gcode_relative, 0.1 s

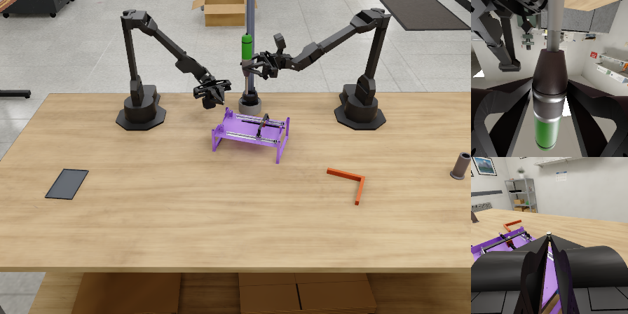R 230 -108 175, 88 46 -15, 46 -89 1, 2. L 182 -26 303, 24 -97 10, 97 24 0, 36. Camera 1519 -42 956, -78 -1 -63, -1 100 -1

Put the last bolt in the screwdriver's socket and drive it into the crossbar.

T1 G91 G1 X-19.9 Y11.0 Z-2.7 A0.7 B-0.5 C4.2 S0.0
T2 G91 G1 X0.0 Y0.0 Z0.0 A0.0 B0.0 C0.0 S26.0
